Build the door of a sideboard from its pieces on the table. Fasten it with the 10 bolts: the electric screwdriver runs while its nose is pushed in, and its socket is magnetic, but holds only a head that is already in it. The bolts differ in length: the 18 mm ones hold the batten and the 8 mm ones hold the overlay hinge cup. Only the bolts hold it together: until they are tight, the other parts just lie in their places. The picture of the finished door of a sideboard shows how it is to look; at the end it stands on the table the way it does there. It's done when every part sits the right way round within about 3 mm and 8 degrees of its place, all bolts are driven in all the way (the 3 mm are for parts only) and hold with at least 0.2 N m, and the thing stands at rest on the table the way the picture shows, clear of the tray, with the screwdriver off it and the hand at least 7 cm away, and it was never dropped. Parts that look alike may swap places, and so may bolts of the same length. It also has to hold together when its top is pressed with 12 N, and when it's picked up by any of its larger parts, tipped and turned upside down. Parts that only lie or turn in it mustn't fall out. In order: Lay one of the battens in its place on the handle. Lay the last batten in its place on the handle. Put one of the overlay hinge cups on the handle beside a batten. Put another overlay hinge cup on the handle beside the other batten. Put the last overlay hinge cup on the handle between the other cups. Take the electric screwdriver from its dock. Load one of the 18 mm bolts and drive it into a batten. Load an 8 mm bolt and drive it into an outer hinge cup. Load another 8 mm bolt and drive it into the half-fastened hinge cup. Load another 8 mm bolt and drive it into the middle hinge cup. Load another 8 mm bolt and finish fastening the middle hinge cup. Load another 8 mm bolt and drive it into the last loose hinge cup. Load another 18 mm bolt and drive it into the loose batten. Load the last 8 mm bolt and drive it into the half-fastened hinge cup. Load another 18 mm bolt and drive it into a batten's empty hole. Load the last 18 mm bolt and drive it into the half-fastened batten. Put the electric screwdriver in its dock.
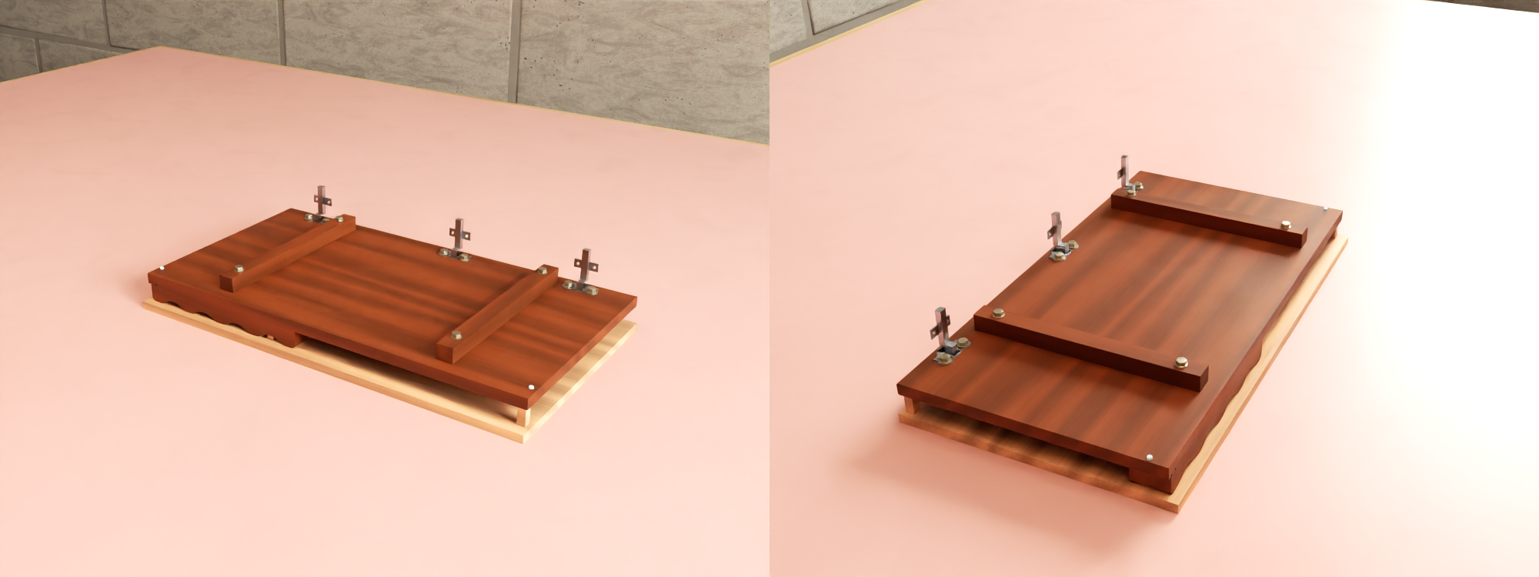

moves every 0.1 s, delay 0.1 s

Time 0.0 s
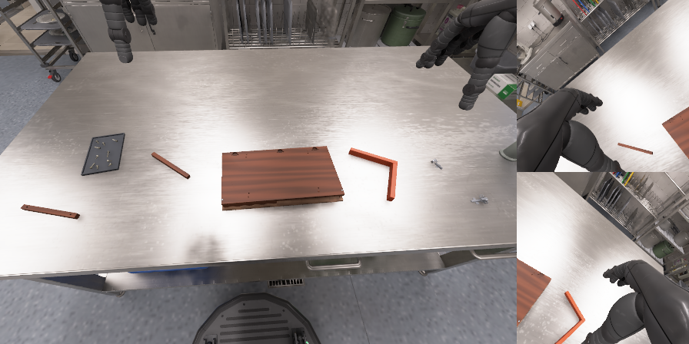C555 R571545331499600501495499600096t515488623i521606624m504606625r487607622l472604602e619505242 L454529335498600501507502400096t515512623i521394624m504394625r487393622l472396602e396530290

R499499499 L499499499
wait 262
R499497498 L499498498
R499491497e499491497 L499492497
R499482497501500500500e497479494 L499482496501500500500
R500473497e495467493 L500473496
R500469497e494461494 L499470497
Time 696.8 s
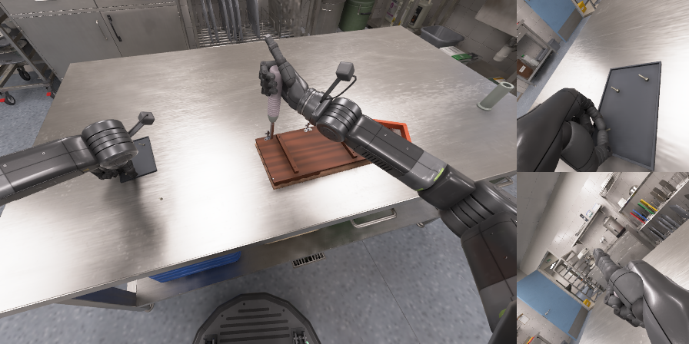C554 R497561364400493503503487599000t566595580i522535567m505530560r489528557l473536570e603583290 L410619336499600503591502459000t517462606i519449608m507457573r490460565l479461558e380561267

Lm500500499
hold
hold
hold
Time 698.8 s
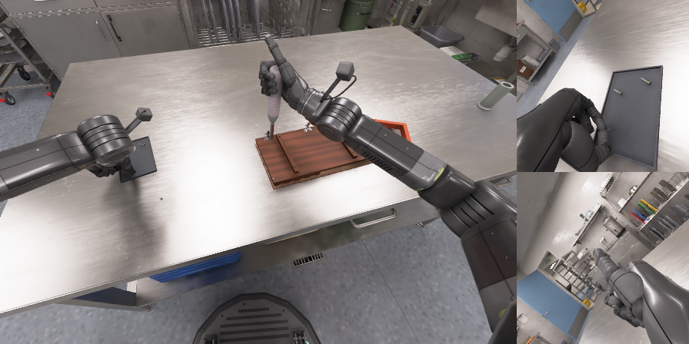C554 R497561364400493502503487599000t566595580i522535567m505530560r489528557l473536570e603583290 L410617336499600503591502459000t518462606i519449608m507457571r491460563l479461557e379560266

hold
R501503500 L501498499
R501499500 L501494498500499499500
R503496497501500502500 L501490498500497498500
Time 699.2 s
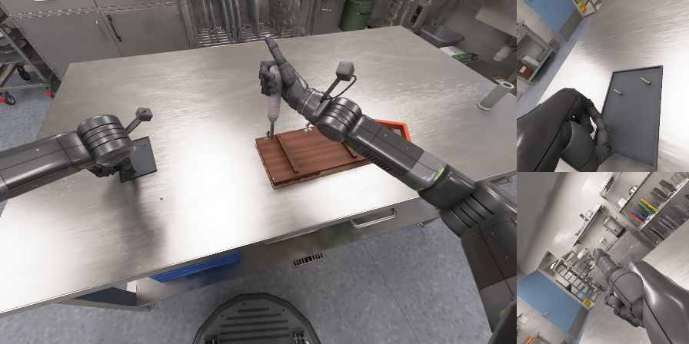C554 R497561364400493502503487599000t566595580i522535567m505530560r489528557l473536570e603583290 L410617336499600503591502459000t518462606i519449608m507457571r491460563l479461557e379560266

R509496487506500505500 L502490496499494495500
R515499476512500508500 L504492495498491493500t499499500
R518501469516500510500 L506493494497488490500
R517503468517500510500 L507493493496486488500
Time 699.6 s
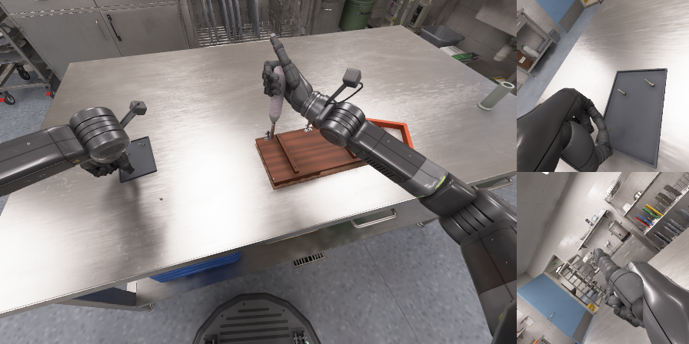C554 R501559358401486501505477597000t566595580i522534567m505530560r489528557l473536570e604591282 L411613334506600501594494467000t518462607i519449608m507457571r491460563l479461557e379559266

R516505469517500510500 L506493492496485487500
R515506472515500508500 L506493492496484488500
R510503482509500505500 L507494492496484488500
R505498491504499503500 L508494493495483488500
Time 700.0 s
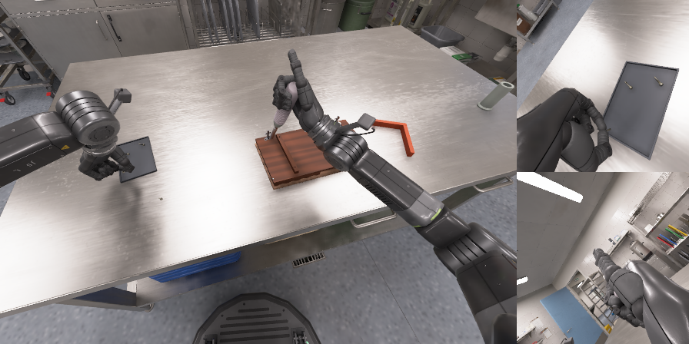C554 R506560348403476498508459591000t566595580i522534567m505530560r489528557l473536570e604599275 L414612331521598500597479485000t517462607i519449608m507457571r491460563l479461557e379559266

R501490497 L508494493495483488500
R499482499499500499500 L508494492494483489500
R497471504496500497500 L508495491494483489500
R491467508494499497500 L508496492494483489500
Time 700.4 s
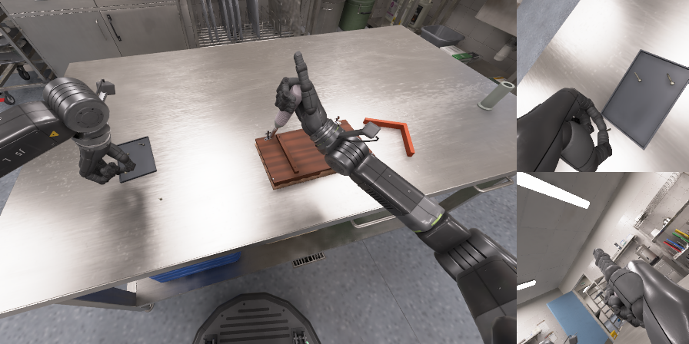C554 R507558346404474497509457590000t566595580i522534567m505530560r489528556l473536570e605599274 L417610328536593500593464509000t517462607i519449608m507457571r491460563l479461557e379559265

R479468506493494498500 L508497493494483490500
R466474498493489500500 L508498493493483490500
R457483486494485502500 L508498492493483490500
R453493477496482505500 L508498492493483490500
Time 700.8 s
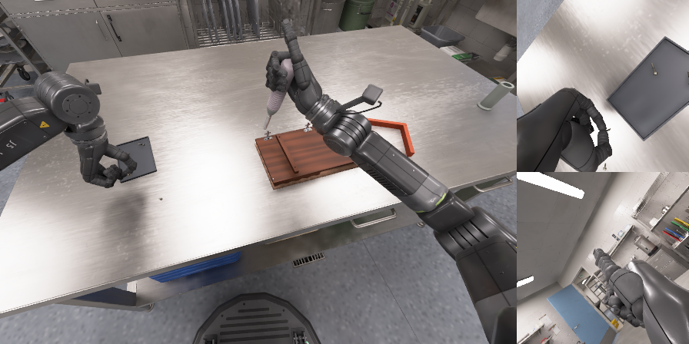C554 R500547348404475492501465594000t566595580i522534567m505530560r489528556l473536570e603591283 L421609325549587503582453534000t517462607i519449608m507457571r491460563l479461557e379561265

R451497473498481506500 L508498492492483490500
R451497474498481506500 L509498493492483491500
R451498474498481506500 L509498493491483491500
R452500475498482506500 L509498493491484491500
